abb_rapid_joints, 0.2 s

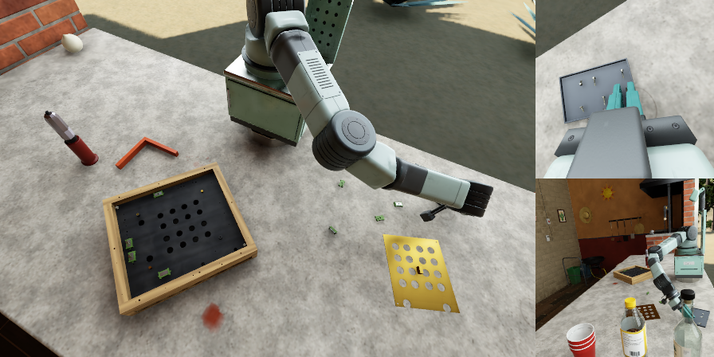R joints -45 106 82 62 -62 52 -66, 17 608 25, -61 26 -74, 39 92 0, 11. Camera 604 231 644, -51 -19 -84, -44 89 6
MoveAbsJ [-44.6,105.8,82.2,62.3,-61.7,52.1,-65.9], vmax, fine, tool0;
g_MoveTo 11.2;

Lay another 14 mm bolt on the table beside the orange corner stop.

MoveAbsJ [-44.6,105.9,82.0,62.5,-61.7,51.9,-66.0], vmax, fine, tool0;
